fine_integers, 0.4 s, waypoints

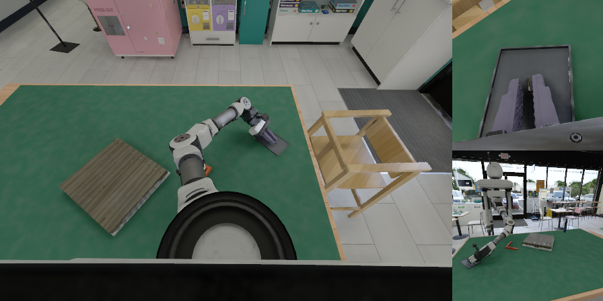R 732 -221 18, -43 -70 -57, -85 52 0, 13. Base. Camera 239 1 702, 53 0 -85, 1 -100 0
73202,-22123,1807,10914,-19556,5714,1296,0,0,0

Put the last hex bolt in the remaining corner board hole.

73204,-22123,1808,10916,-19565,5707,0,-11,3,1
